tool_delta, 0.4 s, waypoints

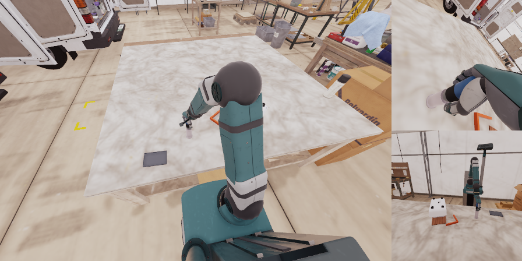R -47 658 536, 7 100 -3, -43 6 90, 50, tips 15 14 124, 23 79 125, 6 79 126. Base. Camera 789, 0 80 59, 100 0 0

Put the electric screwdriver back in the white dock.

R500500500500500500520t500490500i500510500m501510500 B500500500
